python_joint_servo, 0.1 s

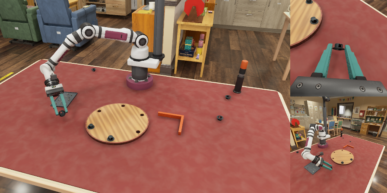R joints 50 68 65 35 81 28, 469 -257 56, 56 56 -62, 71 -70 1, 32. Camera 1225 368 724, -81 -22 -54, -27 96 1
arm.servo_j([0.868, 1.188, 1.130, 0.608, 1.409, 0.491])
arm.gripper.move(0.032)

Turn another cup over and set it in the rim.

arm.servo_j([0.859, 1.271, 1.102, 0.722, 1.485, 0.384])
arm.gripper.move(0.030)
